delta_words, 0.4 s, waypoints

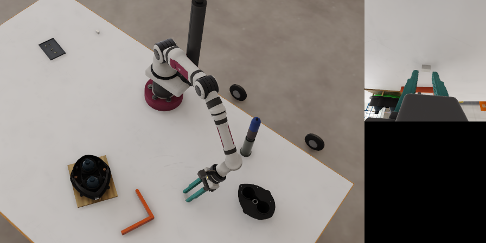R 126 1628 761, -61 76 -20, 30 0 -95, 27. Camera 1655, 5 83 56, 100 -6 0

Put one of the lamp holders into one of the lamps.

R left 1 down 10 near 1 cw 2
